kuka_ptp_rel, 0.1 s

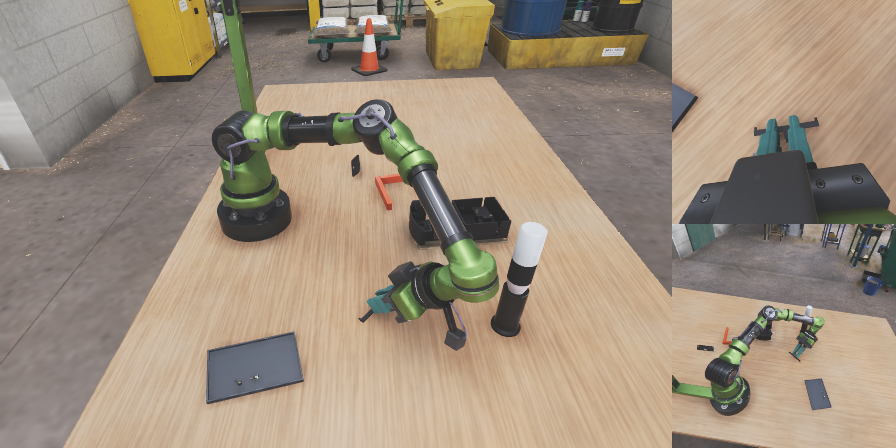R joints 16 76 -57 64 -14 137 97, 286 -280 21, -56 44 -71, 62 79 0, 15. Camera 260 -793 579, -7 80 -60, 100 5 -5

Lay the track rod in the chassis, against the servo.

GRIP(0.1)
